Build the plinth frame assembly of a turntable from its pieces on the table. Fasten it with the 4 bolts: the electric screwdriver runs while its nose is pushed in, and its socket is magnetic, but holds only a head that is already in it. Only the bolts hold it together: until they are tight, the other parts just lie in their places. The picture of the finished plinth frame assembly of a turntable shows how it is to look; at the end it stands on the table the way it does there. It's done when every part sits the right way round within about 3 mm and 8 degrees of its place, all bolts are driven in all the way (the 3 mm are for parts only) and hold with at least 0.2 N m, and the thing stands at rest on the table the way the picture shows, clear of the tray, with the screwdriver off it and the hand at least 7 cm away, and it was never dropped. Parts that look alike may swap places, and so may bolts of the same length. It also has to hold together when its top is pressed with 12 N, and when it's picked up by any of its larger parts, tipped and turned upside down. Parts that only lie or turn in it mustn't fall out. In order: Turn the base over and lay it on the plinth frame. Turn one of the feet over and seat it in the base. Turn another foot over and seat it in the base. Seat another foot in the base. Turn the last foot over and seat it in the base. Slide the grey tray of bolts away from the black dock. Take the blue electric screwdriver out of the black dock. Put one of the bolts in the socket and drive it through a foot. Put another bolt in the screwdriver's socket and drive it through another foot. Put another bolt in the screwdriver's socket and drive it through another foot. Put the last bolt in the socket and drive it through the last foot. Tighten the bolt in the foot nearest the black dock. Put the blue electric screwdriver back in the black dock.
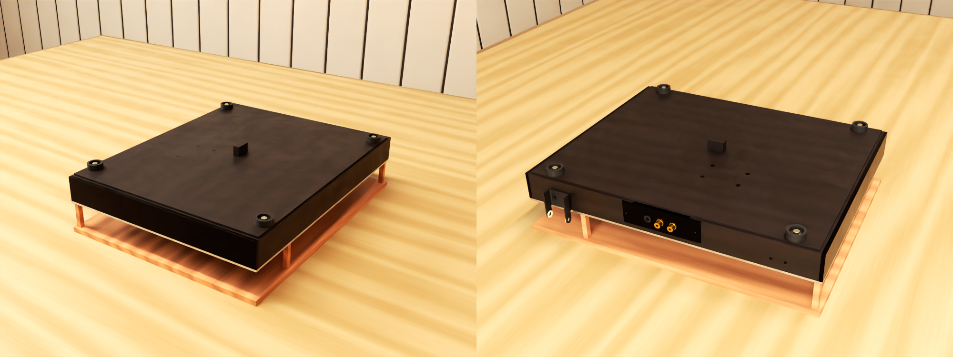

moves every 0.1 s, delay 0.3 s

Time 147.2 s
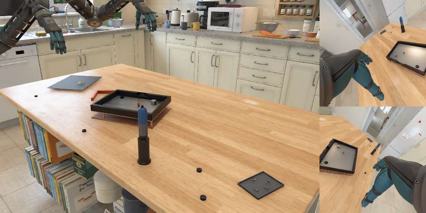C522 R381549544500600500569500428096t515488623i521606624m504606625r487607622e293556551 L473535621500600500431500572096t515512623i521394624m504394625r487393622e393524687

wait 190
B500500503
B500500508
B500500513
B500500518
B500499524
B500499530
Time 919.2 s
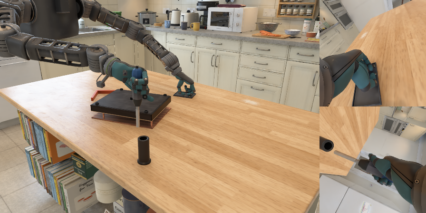C522 R480562430523531408597504525000t563597579i521539582m506532567r489535570e359531489 L532626602497599487402500518002t517466606i519440607m507456574r490460566e455544678

Li499500501
hold
hold
hold
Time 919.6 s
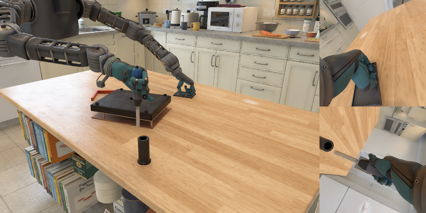C522 R480562430523531408597504525000t563597579i521539582m506532567r489535570e359531489 L532627602497599487402500518002t517466606i519440607m507456574r490460566e455544678

hold
hold
hold
hold
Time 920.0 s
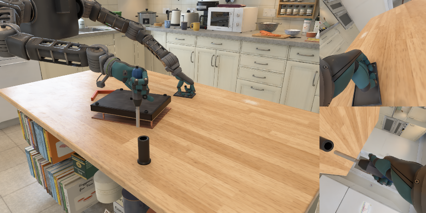C522 R480563430523531408597504525000t563597579i521539582m506532567r489535570e359531489 L532627602497599487402500518002t517466606i518440608m507456574r490460566e455544678

hold
L502500499
L504501499
L504501499i500499500
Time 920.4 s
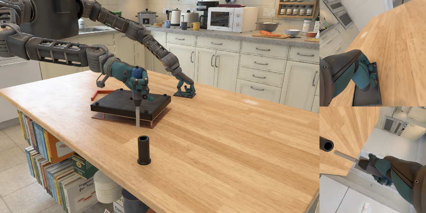C522 R480563430523531408597504525000t563597579i521539582m506532567r489535570e359531489 L532627602497599487402500518002t517466606i518440608m507456574r490460566e455544678

L504501499
L504501499
L504501498
L503501499i499499501
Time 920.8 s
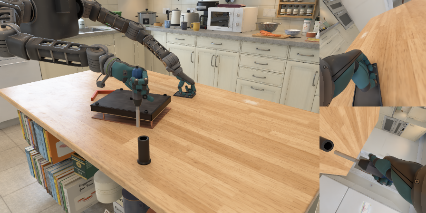C522 R480562430523531408597504525000t563597579i521539582m506532567r489535570e359531489 L533627602497599487402500518002t517466606i518441607m507456574r490460566e455544677

hold
Li499498502
hold
Le493514501
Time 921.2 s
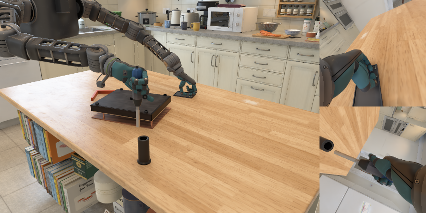C522 R480562430523531408597504525000t563597579i521539582m506532567r489535570e359531489 L535627602497599487402500518001t517466606i518441607m507456574r490460566e455544676

Li499498502
hold
Li499498502
hold
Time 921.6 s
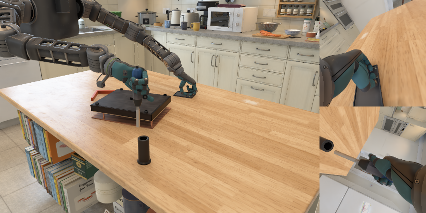C522 R480563430523531408597504525000t563597579i521539582m506532567r489535570e359531489 L535626602497599486402500518002t517466606i518441608m507456574r490460566e455546676

L499504500i500500501
Lt500497499i500503499m500500499r500500499
L499505500t501495498i501504498m500500497r500500497
Lt501494497i501505498
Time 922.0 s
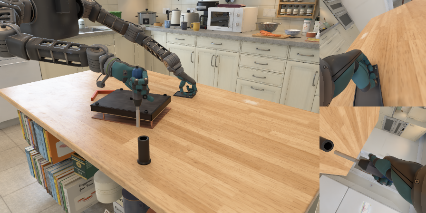C522 R480562430523531408597504525000t563597579i521539582m506532567r489535570e359531489 L535626602497599487402500518002t517466606i518441608m507456574r490460566e454548676

Lt501495498m500500497r500500497
L498504499i500503500m500500497r500500497
Lt500500501i500500501m500500497r500500497
L498505500t500497499i500502500m500500497r500500497
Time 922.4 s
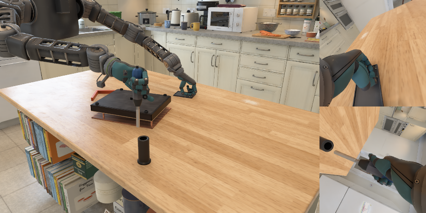C522 R480562430523531408597504525000t563597579i521539582m506532567r489535570e359531489 L535627602498599487402500518000t518461604i519445605m507456571r490460564e454548676

Lt500496499i500503500m500500497r500499497
Lm500500497r500499497
L497505499i500503499m500500497
L499504499t500495498i500503499r500499498
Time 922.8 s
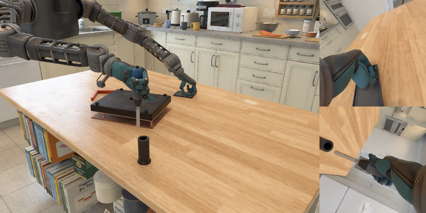C522 R480562430523531408597504525000t563597579i521539582m506532567r489535570e359531489 L535627602498599486402500518000t518459604i519447605m507456567r490460559e454548675

Lm500499498
Lr500499499
Lr500499499
hold
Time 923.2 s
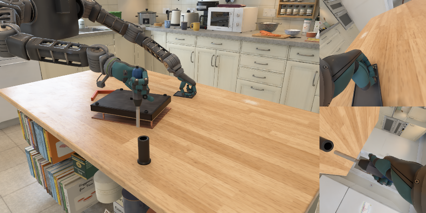C522 R480562430523531408597504525000t563597579i521539582m506532567r489535570e359531489 L535628602498599487402500518000t518459604i519448605m507456564r490458556e453548675

hold
Le482528495
hold
L498505502i501504499
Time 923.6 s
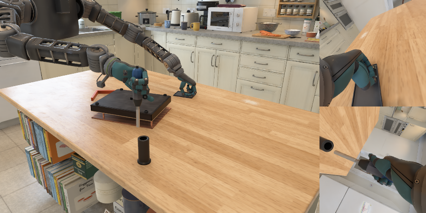C522 R480563430523531408597504525000t563597579i521539582m506532567r489535570e359531489 L535628602498599487402500518000t518459604i519448605m507455563r490457555e453548675

hold
L499502501
L498499500
L498495500
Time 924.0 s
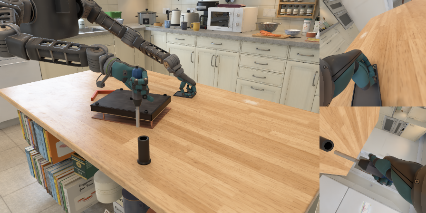C522 R480562430523531408597504525000t563597579i521539582m506532567r489535570e359531489 L535628601497599486402500518000t518459605i520448606m507455563r490457555e449555674

L499490499i500504498
L500487500t501494497
L501486500
L500491500
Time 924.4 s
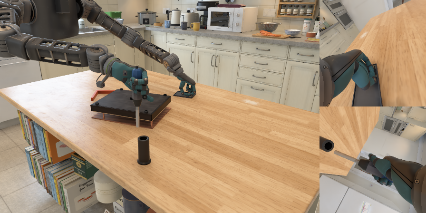C522 R480563430523531408597504525000t563597579i521539582m506532567r489535570e359531489 L534627602497599487402499518000t518459605i520448606m507455563r490457555e449555675

hold
Ri500499495
hold
hold
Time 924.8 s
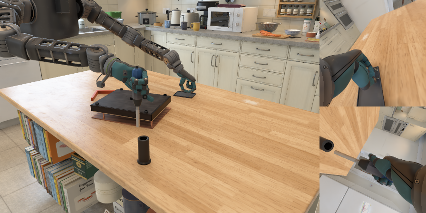C522 R480563430523531408597504525000t563597579i521539582m506532567r489535570e359531489 L534622602497599487402500518000t518459605i519448606m507455563r490457555e450554677

Rm499502495
Rr500501496
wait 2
Rm500502495
hold
L500498500t502490494i502509495r500500501
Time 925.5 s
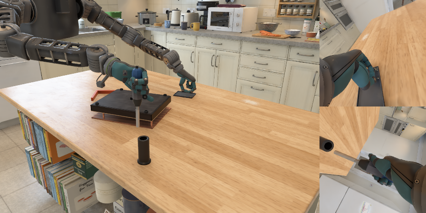C522 R480563430523531408597504525000t563597579i521539582m505532567r489535570e359531489 L534622602497599487402499518000t518459605i519448606m507455563r490457555e450554677

L501494499t502486491i502512492
L501492499t502488493i502510494m500500502r500500502
L501492499t501496497i501502498m500502504r500502505
L500494499t500505501i499495501m500500506r500501505
Lt500507502i499492502m499501508r500502507
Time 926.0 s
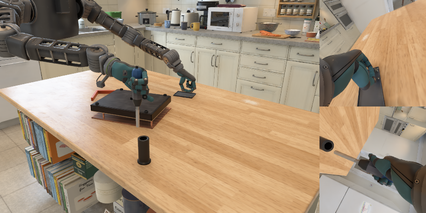C522 R480563430523531408597504525000t563597579i521539582m506532567r489535570e359531489 L534621602497599487402499518000t518458605i519448606m507455563r490457556e450554677

Lt500507501m499500506r500501505
Li499497501m500500505r500501504
Li499499500
Lm500500501
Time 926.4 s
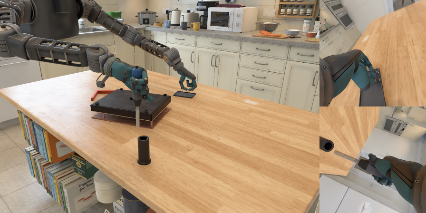C522 R480563430523531408597504525000t563597579i521539582m506532567r489535570e359531489 L534619601497599487402500518000t518463606i519442608m506457571r490459563e450553678

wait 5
L500499501500501500500
L500499503500502499500
L500499506499504499500
L499501508499506499500
